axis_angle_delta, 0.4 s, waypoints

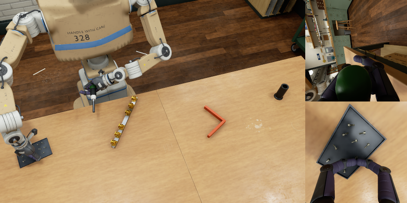R 484 -450 6, -1 1 -100, 76 65 0, 0, tips 0 -7 130, 0 7 131. L 243 -152 68, -22 -88 -42, 10 41 -91, 0, tips 0 1 140, 0 19 72. Base. Camera 1150 -151 1131, -54 24 -81, 40 92 1

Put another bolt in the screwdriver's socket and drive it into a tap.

right position: -1.1 0.6 -0.3; rotation: -0.03 -0.96 0.26 0.1; gripper: 0.0; thumb: 0.0 0.5 -0.4; index: 0.0 -0.9 -0.6
left position: 0.0 0.0 0.0; rotation: 0.65 -0.76 -0.03 0.4; thumb: 0.0 -0.6 -0.2; index: -0.1 -2.9 -5.3
base: 0.0 0.0 0.0
